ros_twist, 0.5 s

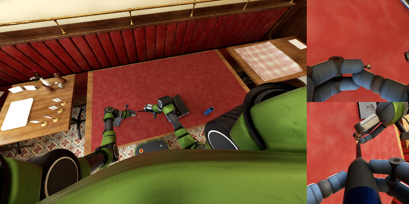R 417 -36 936, 32 71 -63, 35 53 77, 19, tips 0 -18 127, 12 20 130, -12 16 130. L 465 81 824, 27 -59 -76, -64 -70 31, 0, tips 0 3 127, 12 -2 130, -12 -3 130. Base. Camera 94 -14 1737, 43 -10 -90, -23 -97 0

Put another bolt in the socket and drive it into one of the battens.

right_twist: {linear: {x: 0.017, y: 0.024, z: -0.026}, angular: {x: 0.07, y: 0.17, z: -0.16}}
right_gripper: {position: 0.003}
right_thumb: {thumb_x: 0.000, thumb_y: 0.000, thumb_z: 0.000}
right_index: {index_x: 0.000, index_y: 0.000, index_z: 0.000}
right_middle: {middle_x: 0.000, middle_y: 0.000, middle_z: 0.000}
left_twist: {linear: {x: 0.004, y: -0.001, z: 0.002}, angular: {x: 0.00, y: 0.00, z: 0.00}}
left_gripper: {position: 0.000}
left_thumb: {thumb_x: 0.000, thumb_y: 0.000, thumb_z: 0.000}
left_index: {index_x: 0.000, index_y: 0.000, index_z: 0.000}
left_middle: {middle_x: 0.000, middle_y: 0.000, middle_z: 0.000}
cmd_vel: {linear: {x: 0.000, y: 0.000}, angular: {z: 0.000}}
